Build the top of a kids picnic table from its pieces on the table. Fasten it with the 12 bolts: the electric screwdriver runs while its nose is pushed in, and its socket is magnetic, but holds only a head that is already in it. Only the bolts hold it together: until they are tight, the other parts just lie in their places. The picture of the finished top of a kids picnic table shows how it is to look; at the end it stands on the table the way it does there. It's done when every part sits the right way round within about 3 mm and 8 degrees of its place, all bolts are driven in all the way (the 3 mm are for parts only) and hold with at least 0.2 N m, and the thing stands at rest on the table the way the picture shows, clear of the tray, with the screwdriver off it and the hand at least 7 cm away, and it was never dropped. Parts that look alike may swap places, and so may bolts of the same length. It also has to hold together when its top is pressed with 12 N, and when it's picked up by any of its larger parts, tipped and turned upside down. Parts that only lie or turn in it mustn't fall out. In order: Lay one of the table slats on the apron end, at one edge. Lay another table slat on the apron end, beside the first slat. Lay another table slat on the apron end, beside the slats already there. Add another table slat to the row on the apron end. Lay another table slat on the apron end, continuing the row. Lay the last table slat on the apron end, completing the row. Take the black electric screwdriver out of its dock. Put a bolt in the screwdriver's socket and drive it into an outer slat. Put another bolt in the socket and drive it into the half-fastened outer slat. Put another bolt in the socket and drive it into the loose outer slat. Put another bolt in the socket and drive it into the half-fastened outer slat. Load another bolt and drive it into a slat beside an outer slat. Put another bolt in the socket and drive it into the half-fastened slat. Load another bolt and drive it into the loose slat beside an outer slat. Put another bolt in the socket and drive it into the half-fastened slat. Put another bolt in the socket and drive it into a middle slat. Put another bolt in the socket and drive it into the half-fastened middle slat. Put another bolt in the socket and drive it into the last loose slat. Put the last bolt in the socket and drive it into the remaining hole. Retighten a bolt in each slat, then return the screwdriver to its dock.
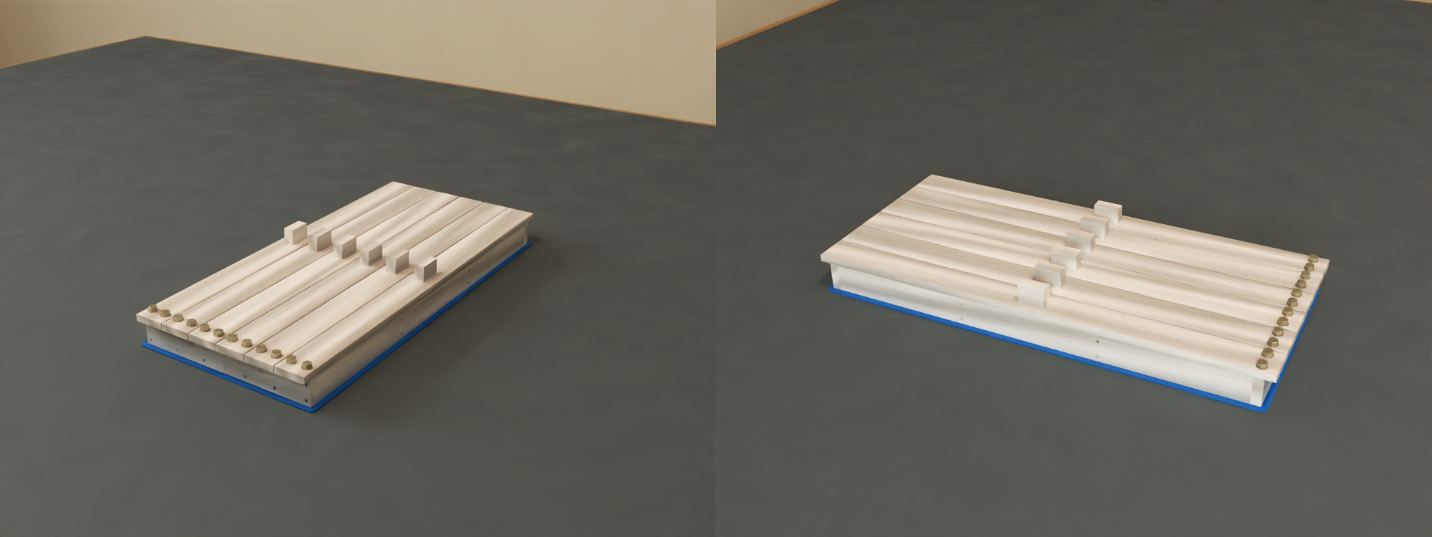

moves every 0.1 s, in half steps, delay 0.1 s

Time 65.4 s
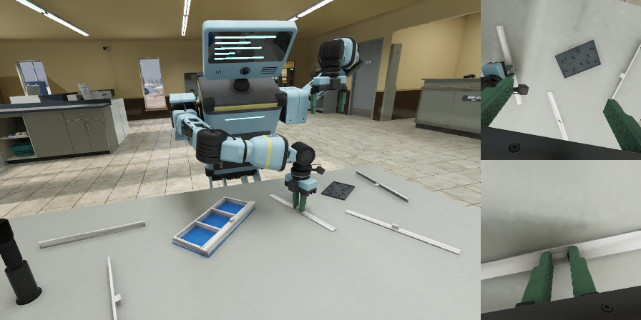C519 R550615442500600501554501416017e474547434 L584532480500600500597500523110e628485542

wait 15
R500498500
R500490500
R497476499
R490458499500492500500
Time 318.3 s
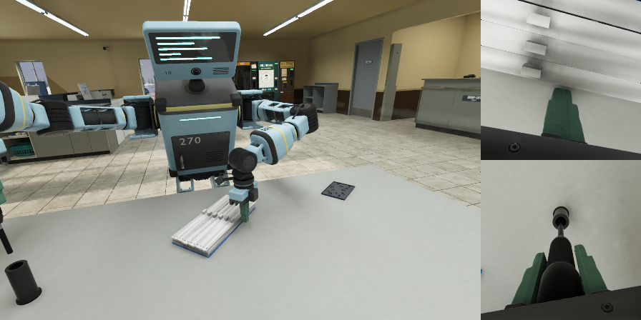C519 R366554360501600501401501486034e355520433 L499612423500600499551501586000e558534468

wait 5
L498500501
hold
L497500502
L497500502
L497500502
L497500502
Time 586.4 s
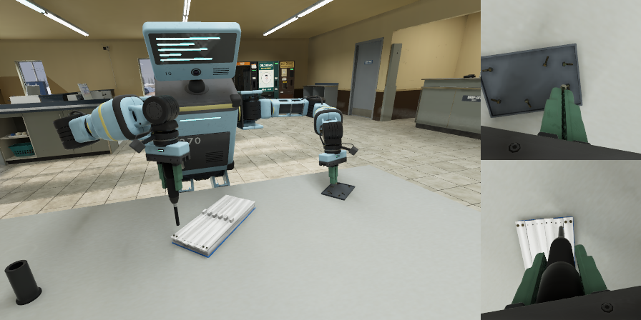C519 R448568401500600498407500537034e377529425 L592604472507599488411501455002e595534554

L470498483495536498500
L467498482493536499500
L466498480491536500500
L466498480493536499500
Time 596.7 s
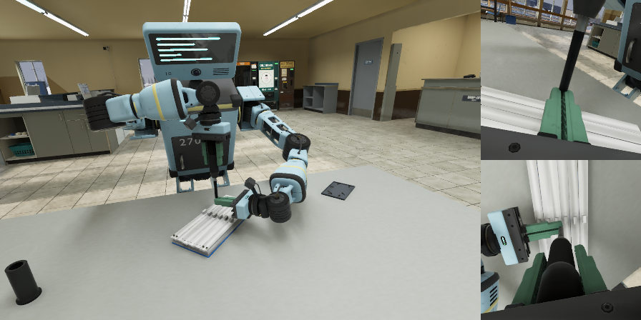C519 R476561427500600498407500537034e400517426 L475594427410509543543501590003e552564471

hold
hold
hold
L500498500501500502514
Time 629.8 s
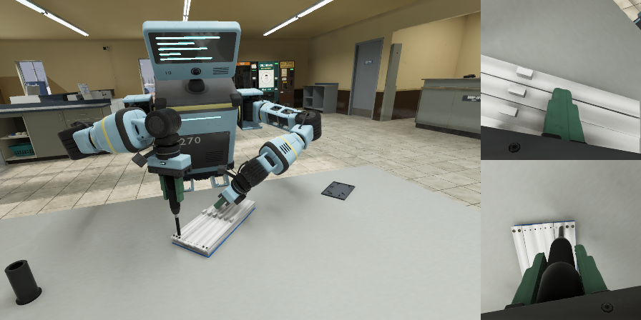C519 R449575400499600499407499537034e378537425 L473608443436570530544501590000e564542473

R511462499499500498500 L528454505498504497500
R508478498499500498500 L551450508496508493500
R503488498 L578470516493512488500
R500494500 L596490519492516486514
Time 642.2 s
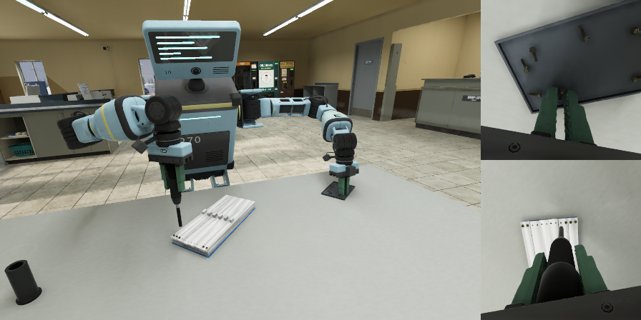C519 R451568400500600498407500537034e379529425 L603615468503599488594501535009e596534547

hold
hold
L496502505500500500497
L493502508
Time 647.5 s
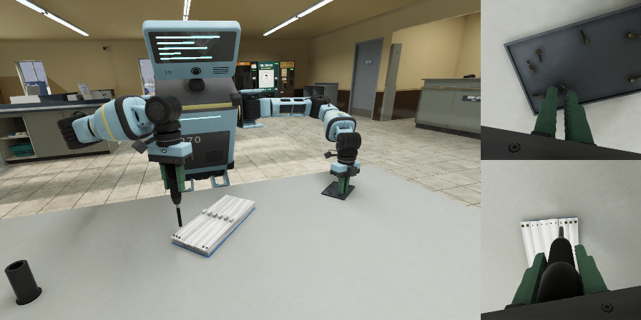C519 R451568400500600498407500537034e379529425 L602613469499600499593501536010e596533542

L502502499500478500500
L502502499500474500500
L502502499500476500500
L500504500500484500500
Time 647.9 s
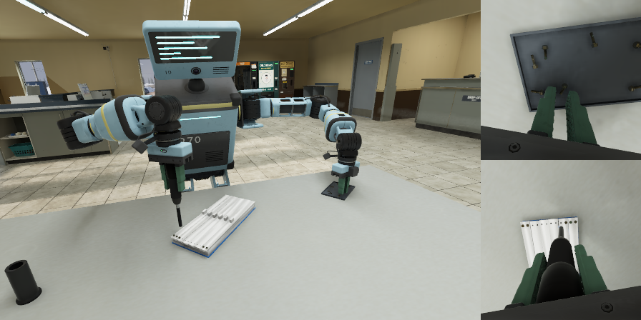C519 R451568400500600498407500537034e379529425 L602614469499600499586501551014e596533542

L500506500500494500503
L500506500500498500500
L500506500500500500497
L500506500
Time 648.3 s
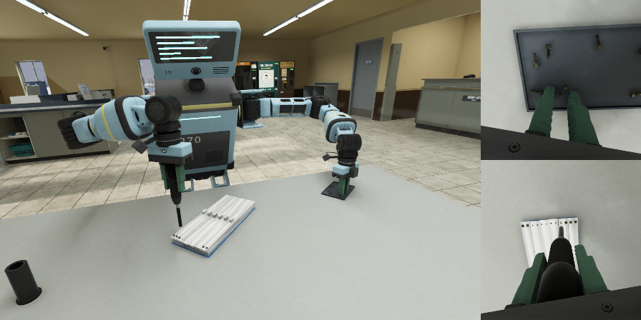C519 R451568400500600498407500537034e379529425 L602615469499600499583501555017e596533541

L500504500
L500502500
L500502500500500500488
hold
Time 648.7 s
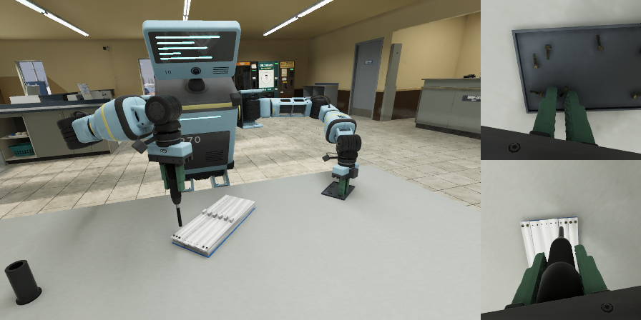C519 R451568400500600498407500537034e379529425 L602616469499600499583501555006e596533541

hold
hold
hold
hold
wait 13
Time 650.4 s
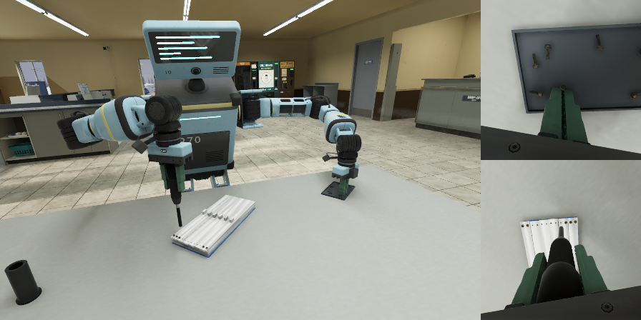C519 R451568400500600498407500537034e379529425 L602616469499600499583501555002e596533541

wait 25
L500498500
L500488500
L495470498501498502500
L481450495506496506500
L461446488512496509500e500482475
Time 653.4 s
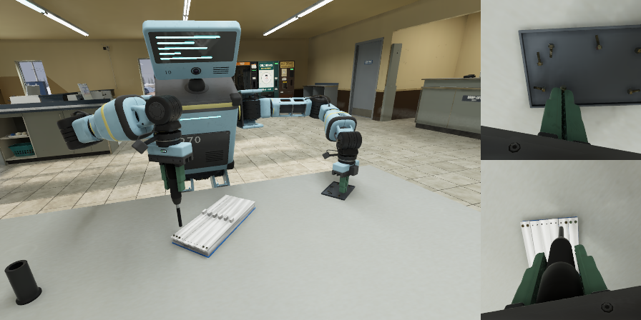C519 R451568400500600498407500537034e379529425 L601611468498600500583502556002e596533542

L433462476521492513500
L413480468526488518500e496480420
Re501508497 L403492467528488521500
L401490464526488522500e487488411
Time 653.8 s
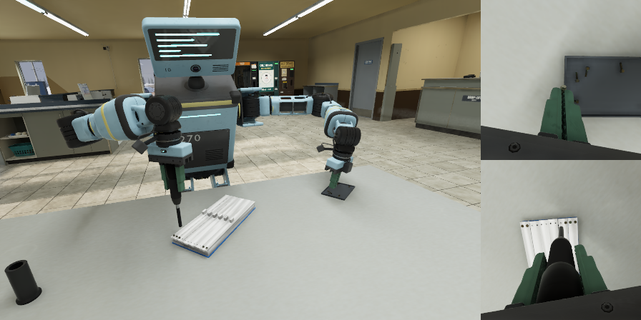C519 R451568399500600498407500538034e379528425 L586604463486598515579502562002e596529531

L402492468527488524500
L405486462525488525500
L405498466527488524500e474506418
L403492463525488525500
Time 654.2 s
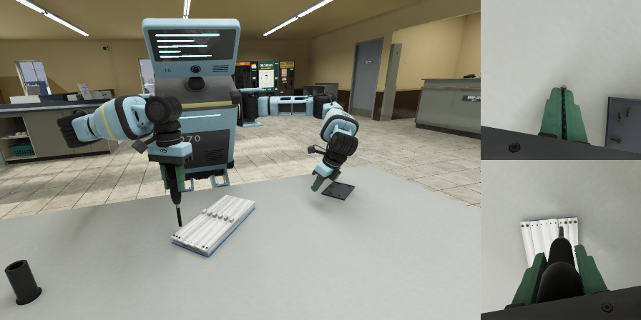C519 R451568400500600498407500538034e379528425 L565602455467589532573502569002e592529513

L404488464523488524500
L403486463522488527500
L401492464524486526500e461522435
L403490463522486527500
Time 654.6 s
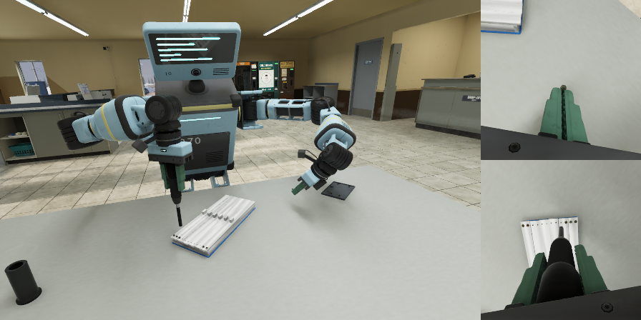C519 R451568400500600498407500538034e380530425 L544600447449574543566501575002e585532496

L403490463522488527500
R502500503 L401490464520488528500
R509492508 L402488461520488528500e454534450
R519486521e513486499 L405490462520486528500
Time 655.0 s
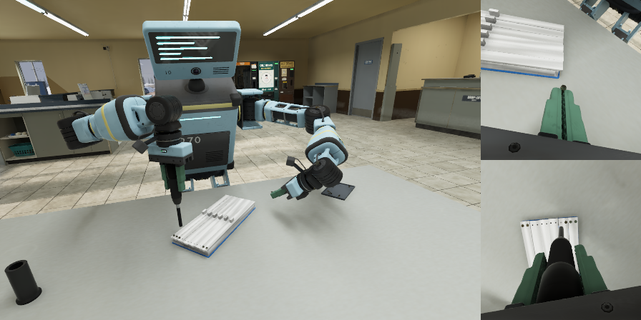C519 R451568400500600498407500538034e380529425 L522597439431554549558501581002e576539484

R532480537e521466500 L404490460518486529500
R546472550 L406486459517486530500
R555470561 L407490461518488531500
R560460565e549462502 L407488461517488530500
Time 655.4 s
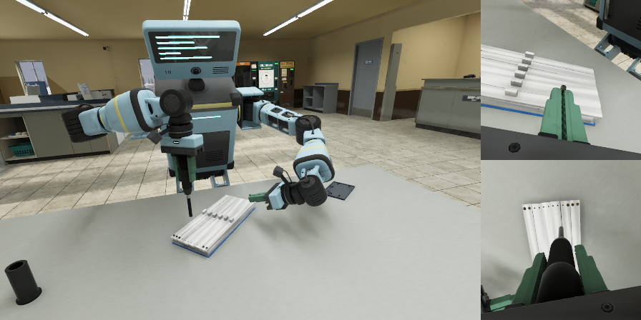C519 R459564409499600498407500538034e384524425 L502595430418531548550501586002e564547474

R561460567e550446507 L411492472514490524500
R557462564 L416494485511490519500
R552470560 L427500500507494512500
R543480547 L440502511504496507500e498514497
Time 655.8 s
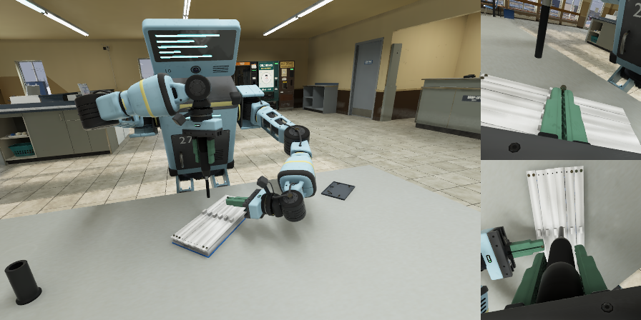C519 R472556423499600498407500538034e395516426 L483593425411511544544500590002e552556469

R526496529e525492504 L459500514
R512508514 L476502511e508504502
R504504503e503496501 L490498503
hold
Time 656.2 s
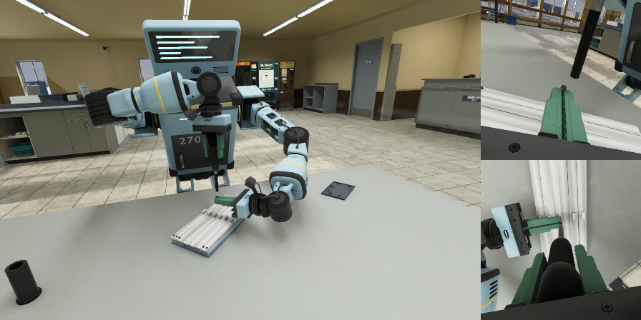C519 R477556428499600498407500538034e401514427 L475594427410509543543500590002e551557469

R500494500 L499496498498500501500
hold
R500498500
hold
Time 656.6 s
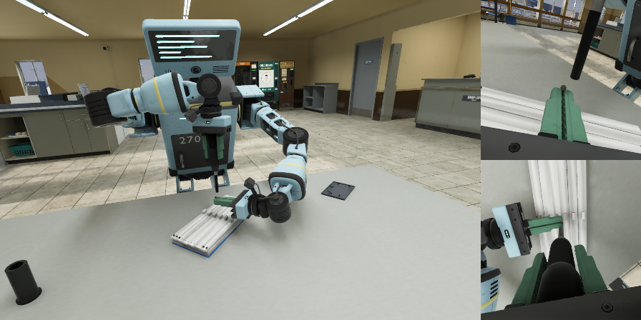C519 R477556428499600498407500538034e401514427 L475593427410509543543501590002e551557469

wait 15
R496502497
R494508494
R492510493
R493510495
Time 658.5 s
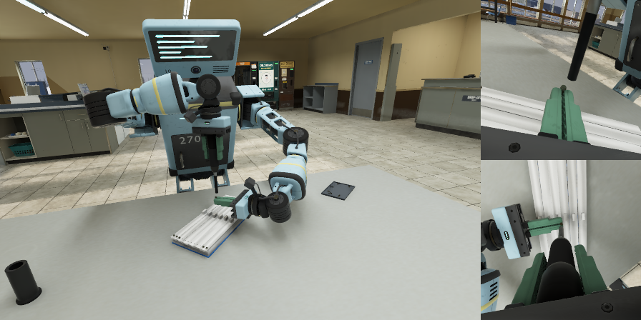C519 R476557428499600498407500538034e400515426 L475593427410509543543501590002e551557469

R495508496 L500498500
R499506498
R500502500
R500502500
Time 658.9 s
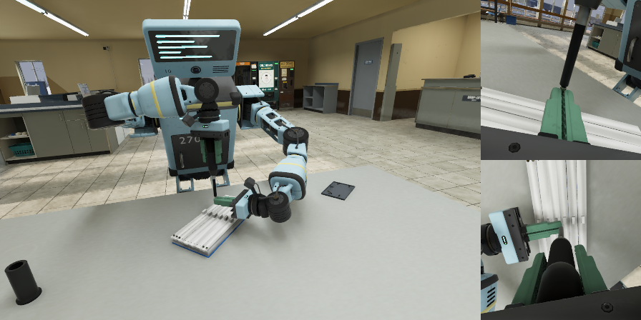C519 R475559427499600498407500538034e399516426 L475593427410509543543501590002e551557469

R500502500
R500504500
hold
R502502499 L500498500
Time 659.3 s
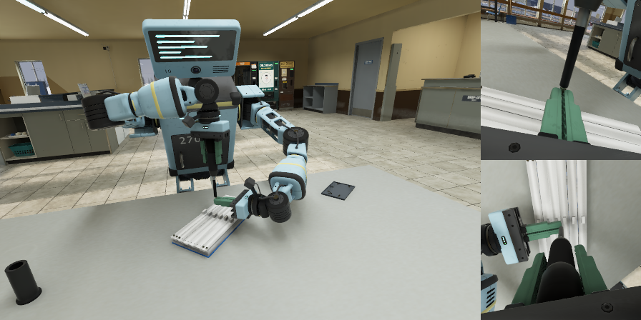C519 R475560427499600498407500537034e399516426 L475594427410509543543500590002e551557469

R502504499
hold
R501506502
R501506502
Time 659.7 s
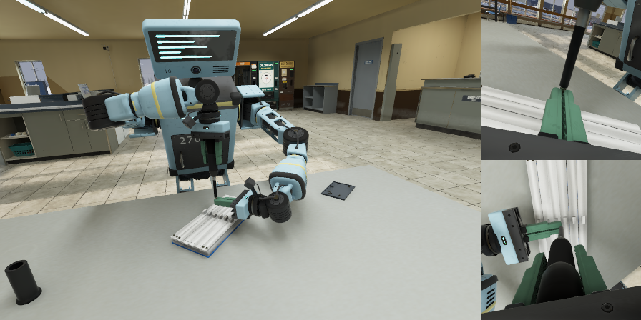C519 R475560427499600498407500538034e399516426 L475594427410510543543500590002e551557469

R500508500
R500510500
R498510501
R498508501
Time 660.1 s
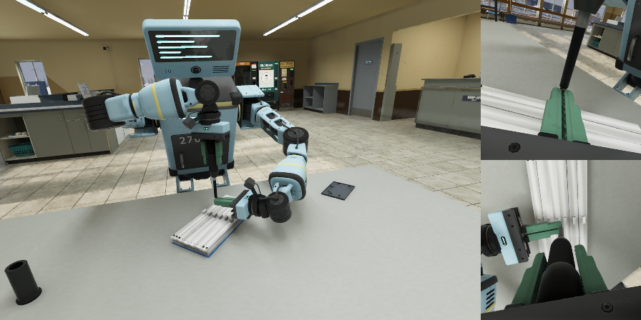C519 R475561427499600498407500538034e399517426 L475594427410510543543500590002e551557469

hold
R500506500
hold
hold
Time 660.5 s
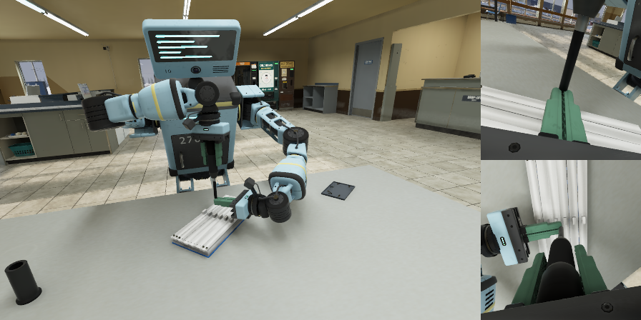C519 R475561427500600498407500538034e399517426 L475594427410510543543501590001e551557469

hold
hold
hold
hold
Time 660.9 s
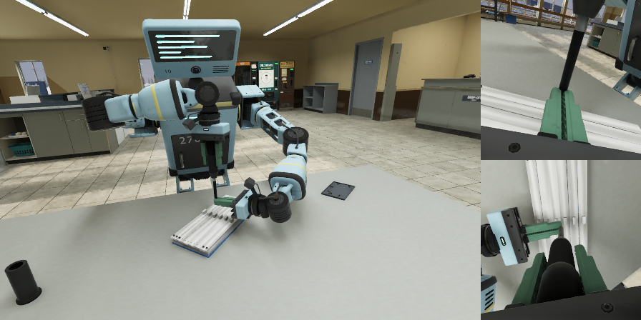C519 R475561427500600498407500537034e399517426 L475594427410510543543501590003e551557469

hold
hold
hold
hold
